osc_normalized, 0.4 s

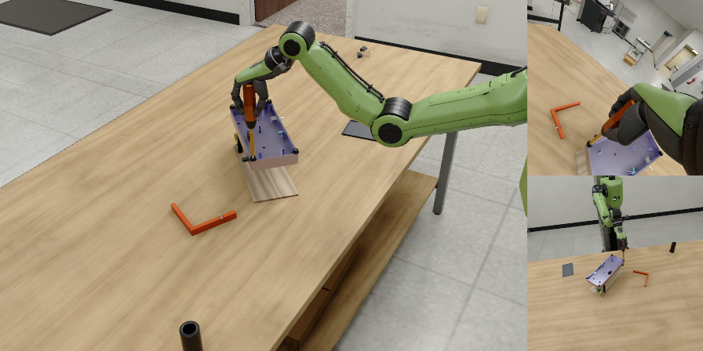R 720 -240 293, 7 0 -100, 97 -22 6, 21, tips 16 30 124, 24 64 125, 6 67 125, -10 43 56. Base. Camera 384 894 937, 21 -79 -58, -97 -24 -4

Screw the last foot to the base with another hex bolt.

[0.007, -0.006, -0.009, 0.000, 0.000, 0.000, 0.88, 0.000, 0.000, 0.000, 0.000, 0.000, 0.000, 0.000, 0.000, 0.000, 0.000, 0.000, 0.000, 0.000, 0.000, 0.000]
